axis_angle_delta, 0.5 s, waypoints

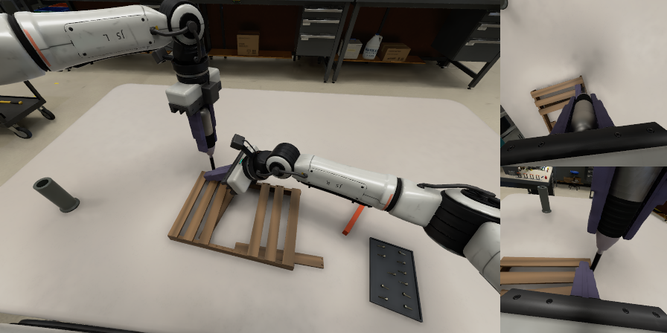R 513 170 43, 24 77 -59, 96 -29 1, 0. L 533 163 160, -3 -1 -100, 96 -28 -2, 36. Base. Head 6 48. Camera 148 8 508, 67 7 -74, 11 -99 0

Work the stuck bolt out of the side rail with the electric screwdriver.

right position: -0.1 -0.6 -1.0; rotation: -0.86 0.49 -0.11 1.8
left position: 0.1 0.5 0.0; rotation: 0.97 0.21 0.12 1.3; gripper: 0.0
base: 0.0 0.0 0.0
head: 0.4 0.0
